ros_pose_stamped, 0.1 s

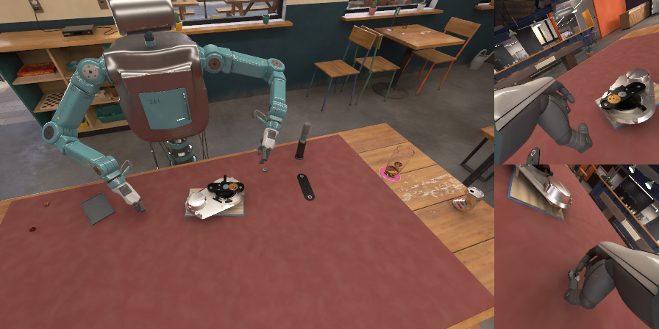R 454 -196 16, 1 1 -100, 87 50 2, 11, tips 17 29 106, 18 65 107, 6 44 66. L 458 339 165, 8 -37 -93, -95 25 -18, 33, tips 16 -14 109, 15 -80 110, 6 -43 74. Base. Camera 1122 76 850, -67 21 -71, 29 96 1
right_pose: {position: {x: 0.4540, y: -0.1962, z: 0.0161}, orientation: {x: 0.501, y: 0.865, z: 0.006, w: 0.005}}
right_gripper: {position: 0.0105}
right_thumb: {thumb_x: 0.0174, thumb_y: 0.0292, thumb_z: 0.1062}
right_index: {index_x: 0.0180, index_y: 0.0652, index_z: 0.1075}
right_middle: {middle_x: 0.0064, middle_y: 0.0443, middle_z: 0.0664}
left_pose: {position: {x: 0.4584, y: 0.3390, z: 0.1650}, orientation: {x: 0.586, y: -0.787, z: 0.174, w: 0.080}}
left_gripper: {position: 0.0326}
left_thumb: {thumb_x: 0.0157, thumb_y: -0.0140, thumb_z: 0.1087}
left_index: {index_x: 0.0153, index_y: -0.0799, index_z: 0.1102}
left_middle: {middle_x: 0.0064, middle_y: -0.0432, middle_z: 0.0739}
base: {forward: 0.0000, left: 0.0000, turn_left: 0.000}

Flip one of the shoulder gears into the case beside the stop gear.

right_pose: {position: {x: 0.4539, y: -0.1964, z: 0.0201}, orientation: {x: 0.501, y: 0.865, z: 0.006, w: 0.004}}
right_gripper: {position: 0.0000}
right_thumb: {thumb_x: 0.0175, thumb_y: 0.0345, thumb_z: 0.1041}
right_index: {index_x: 0.0180, index_y: 0.0596, index_z: 0.1053}
right_middle: {middle_x: 0.0064, middle_y: 0.0443, middle_z: 0.0642}
left_pose: {position: {x: 0.4584, y: 0.3390, z: 0.1649}, orientation: {x: 0.586, y: -0.787, z: 0.174, w: 0.081}}
left_gripper: {position: 0.0329}
left_thumb: {thumb_x: 0.0158, thumb_y: -0.0136, thumb_z: 0.1084}
left_index: {index_x: 0.0153, index_y: -0.0805, index_z: 0.1102}
left_middle: {middle_x: 0.0064, middle_y: -0.0432, middle_z: 0.0737}
base: {forward: -0.0001, left: 0.0002, turn_left: 0.000}
